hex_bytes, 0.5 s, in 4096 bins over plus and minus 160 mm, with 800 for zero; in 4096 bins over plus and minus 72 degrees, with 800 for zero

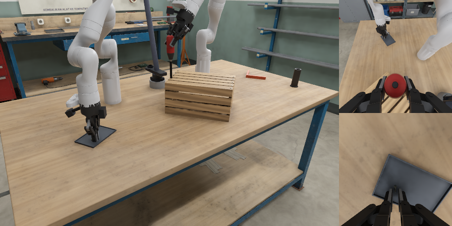R -295 506 829, 0 100 0, 2 0 100, 11. L 8 196 1148, -51 80 -32, -53 0 85, 37. Camera 534, 0 44 90, 100 0 0

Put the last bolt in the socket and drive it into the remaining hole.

800800800800800800FFE800800800800800800AED
